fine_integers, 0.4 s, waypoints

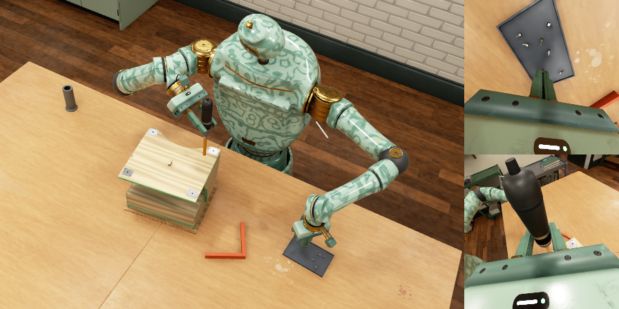R 524 -6 401, 24 86 -45, 96 -27 0, 31. L 505 369 35, -2 -3 -100, 73 -68 0, 2. Camera 1436 442 1442, -61 -24 -75, -45 89 8
52377,-635,40147,-17876,-13596,-10970,3139,50485,36936,3524,28646,12444,-528,174

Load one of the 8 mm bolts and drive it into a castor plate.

52268,-770,40391,-17875,-13570,-11021,2182,50955,31070,7956,28550,5520,-1355,0
